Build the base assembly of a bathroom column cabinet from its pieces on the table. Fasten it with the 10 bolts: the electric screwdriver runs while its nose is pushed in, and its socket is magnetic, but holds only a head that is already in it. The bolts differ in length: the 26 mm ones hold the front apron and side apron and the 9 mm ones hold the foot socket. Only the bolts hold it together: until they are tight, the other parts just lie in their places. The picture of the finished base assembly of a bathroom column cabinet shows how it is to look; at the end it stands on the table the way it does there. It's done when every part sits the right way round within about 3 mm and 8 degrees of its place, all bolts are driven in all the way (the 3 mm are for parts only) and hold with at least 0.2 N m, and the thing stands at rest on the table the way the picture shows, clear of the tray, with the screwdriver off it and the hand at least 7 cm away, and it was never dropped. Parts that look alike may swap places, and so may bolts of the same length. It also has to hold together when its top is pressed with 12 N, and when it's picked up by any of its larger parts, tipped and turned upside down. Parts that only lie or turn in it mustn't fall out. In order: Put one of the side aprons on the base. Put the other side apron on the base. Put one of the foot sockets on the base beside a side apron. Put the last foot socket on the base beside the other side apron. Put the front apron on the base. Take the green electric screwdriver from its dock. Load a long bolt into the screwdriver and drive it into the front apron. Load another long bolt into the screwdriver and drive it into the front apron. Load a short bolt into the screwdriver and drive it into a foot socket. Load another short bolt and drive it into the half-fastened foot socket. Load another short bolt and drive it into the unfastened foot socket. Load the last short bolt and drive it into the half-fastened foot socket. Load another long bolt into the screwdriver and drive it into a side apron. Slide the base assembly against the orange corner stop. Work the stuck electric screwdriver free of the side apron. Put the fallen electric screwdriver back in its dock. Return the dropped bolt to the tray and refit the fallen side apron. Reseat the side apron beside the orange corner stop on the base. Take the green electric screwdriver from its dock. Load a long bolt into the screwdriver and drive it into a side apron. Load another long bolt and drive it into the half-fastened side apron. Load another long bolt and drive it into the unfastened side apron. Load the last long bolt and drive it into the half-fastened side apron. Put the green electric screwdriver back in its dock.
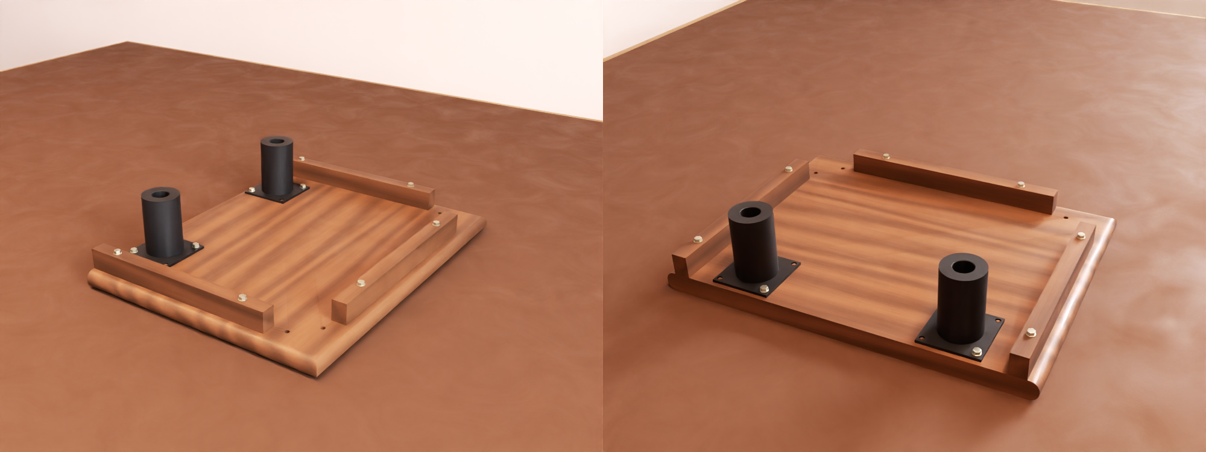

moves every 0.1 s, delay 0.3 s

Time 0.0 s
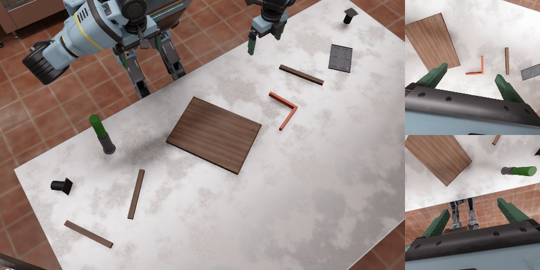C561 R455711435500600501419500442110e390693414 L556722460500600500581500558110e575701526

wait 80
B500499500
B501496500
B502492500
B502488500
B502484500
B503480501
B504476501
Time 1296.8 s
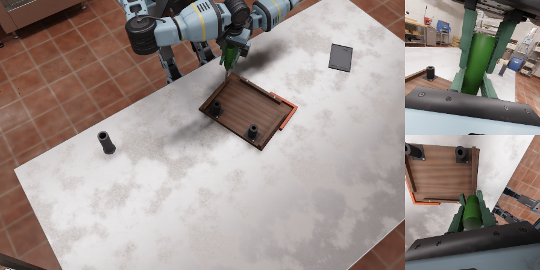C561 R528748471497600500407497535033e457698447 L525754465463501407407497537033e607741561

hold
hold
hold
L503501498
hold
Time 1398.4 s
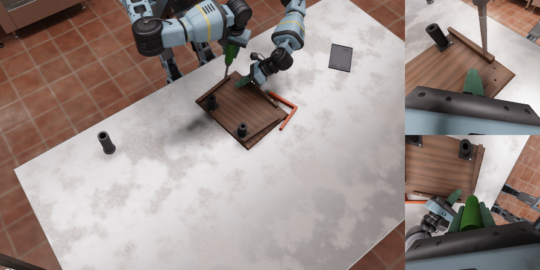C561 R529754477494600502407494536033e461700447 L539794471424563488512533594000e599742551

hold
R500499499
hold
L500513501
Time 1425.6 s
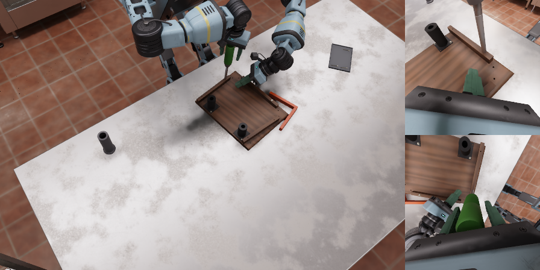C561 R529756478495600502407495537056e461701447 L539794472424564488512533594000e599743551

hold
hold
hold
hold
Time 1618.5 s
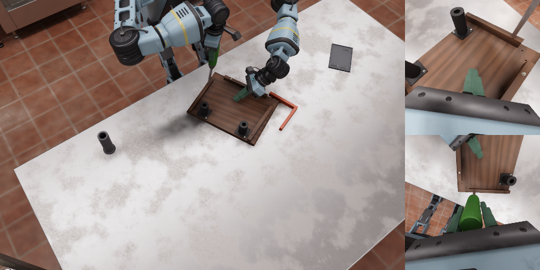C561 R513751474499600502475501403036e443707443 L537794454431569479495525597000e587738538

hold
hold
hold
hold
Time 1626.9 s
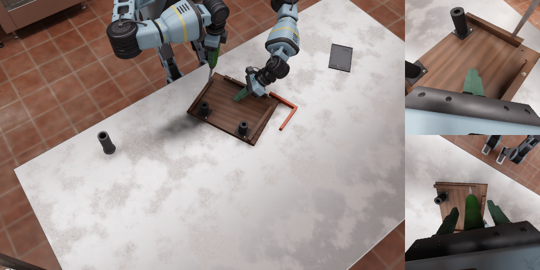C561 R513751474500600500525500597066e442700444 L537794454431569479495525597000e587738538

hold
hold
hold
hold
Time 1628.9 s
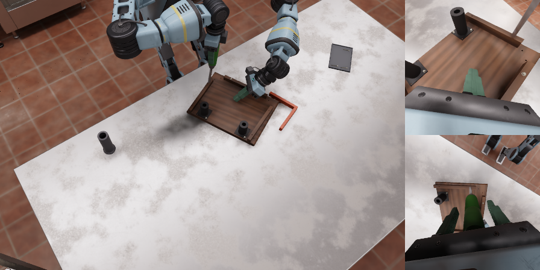C561 R513751474500600500525500597066e442700444 L537794454431569479495525597000e587738538

hold
hold
hold
hold
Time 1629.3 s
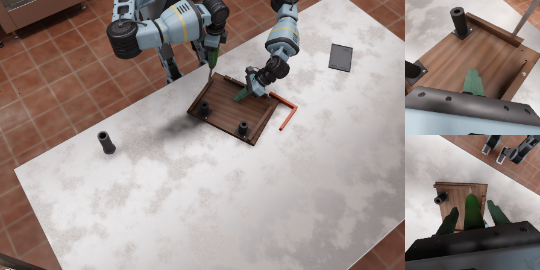C561 R513751474500600500525500597066e442700444 L537794454431569479495525597000e587738538

hold
hold
hold
hold
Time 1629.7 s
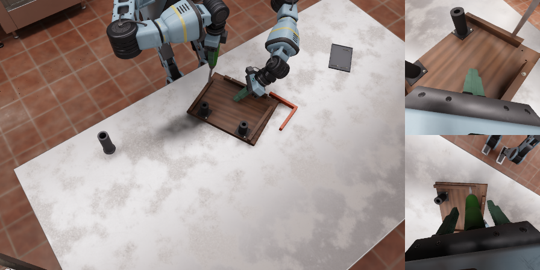C561 R513751474500600500525500597066e442700444 L537794454431569479495525597000e587738538

hold
hold
hold
hold
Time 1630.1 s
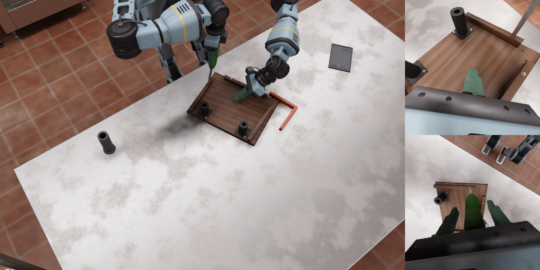C561 R513751474500600500525500597066e442700444 L537794454431569479495525597000e587738538

hold
hold
hold
hold
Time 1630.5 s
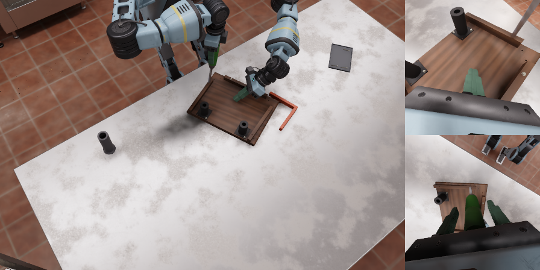C561 R513751474500600500525500597066e442700444 L537794454431569479495525597000e587738538

R500500497501500501470
R500501493
R500501492
hold
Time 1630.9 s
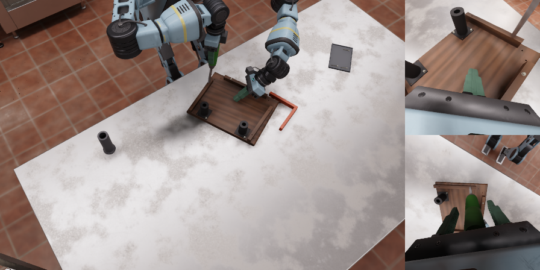C561 R513751474500600500525500597066e442700444 L537794454431569479495525597000e587738538

hold
R501501500
R501501502500496500500
R501501504500489500500e501497501
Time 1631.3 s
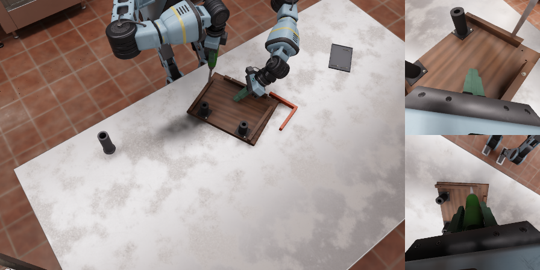C561 R513751473499600501525500597037e442700444 L537794454431569479495525597000e587738538

R501501504500483500500 Le497505500
R500501502500481500500e500500500
R499502501501482500500 Le501508500
R501499499501482499500e498498500
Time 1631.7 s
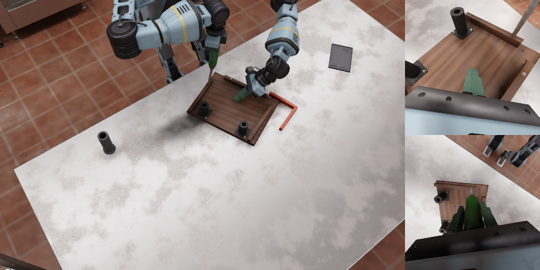C561 R513750474499600500514500599036e443700444 L537794454431569479496525597000e586738538

R499504500501481501500
R500499499500482500500
R499502500500482500500
R499501500500482500500
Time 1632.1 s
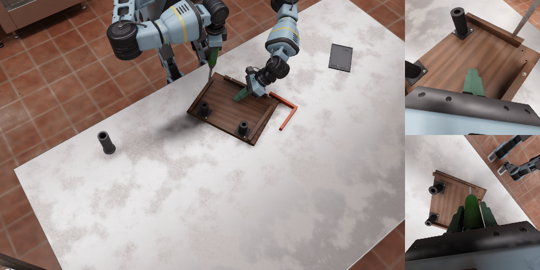C561 R513751475500600501485499599036e442700444 L537794453431569479495525597000e587738538

R499501500500482500500
R499500500500482500500
R499500500500482501500
R498500499500481501497
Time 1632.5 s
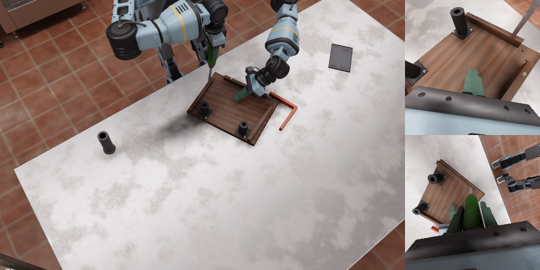C561 R512751476500600500458500591036e442701444 L537794453431569479495525597000e587738538

R498502499501481500509
R499502500501482500500e497500500
R499501499501482500500 Le498506500
R499501499501482500500e498500500
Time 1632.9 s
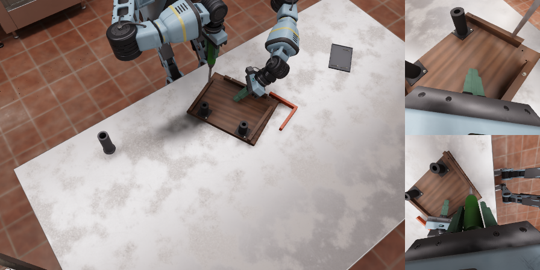C561 R511751476499600500434500575035e441702444 L537794453431569479495525597000e587738538

R498501499500482501500
R498499498500482500500
R498502499501482501500
R498501498500481500500
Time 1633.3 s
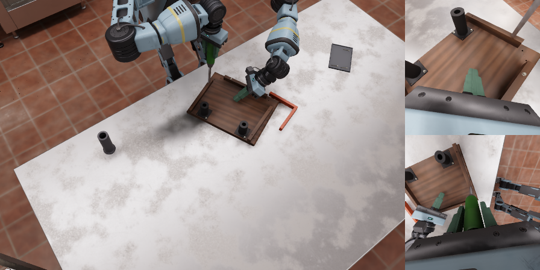C561 R510751476500600500416500554036e441702444 L537794453431569479495525597000e586738538

R498501498500481500500
R498501498501482500500
R499501498501482501500
R498502499500482501500
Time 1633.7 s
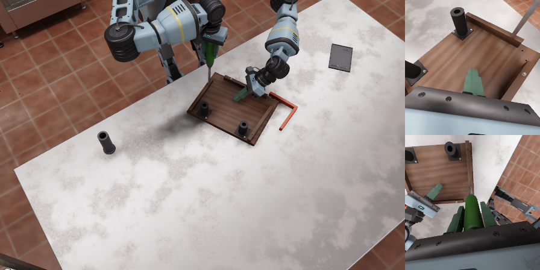C561 R509751476500600500404500527036e440703444 L537794453431569479495525597000e586738538

R498502498500482500500
R498501497500482500500
R498501497500482501500
R498501497500481501500e499498500
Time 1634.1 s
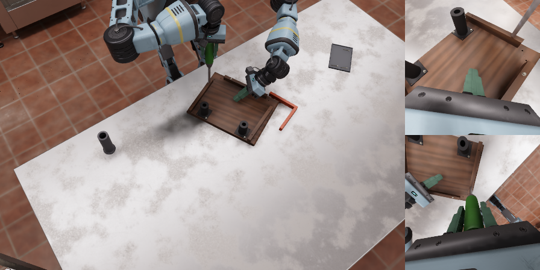C561 R509751476500600501400500500036e439704443 L537794453431569479495525597000e586738538

R497501497500481501500
R497501497500482501500
R498501496501482501500
R498501496501482501500
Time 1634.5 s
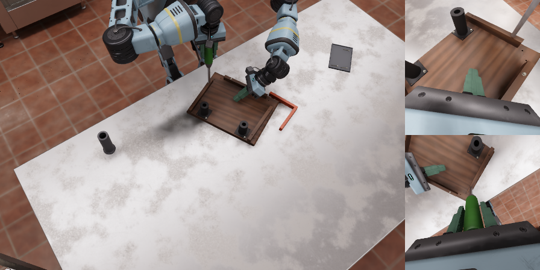C561 R508751475500600500404500471036e438704443 L537794453431569479495525597000e587738538

R498500496500482501500
R499500496500482500500
R499501495500482500500
R499500495500482501500
